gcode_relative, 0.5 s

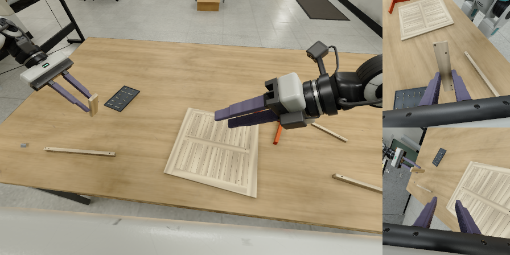R 391 -66 228, 20 72 -66, 19 -69 -70, 49. L 498 385 133, -19 -55 -81, -93 36 -3, 29. Base. Head 4 55. Camera 142 5 539, 57 4 -82, 7 -100 0

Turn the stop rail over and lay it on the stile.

T1 G91 G1 X6.8 Y54.1 Z42.1 A12.7 B-7.8 C1.8 S48.8
T2 G91 G1 X-39.6 Y-105.2 Z28.1 A-13.5 B26.0 C5.8 S0.3
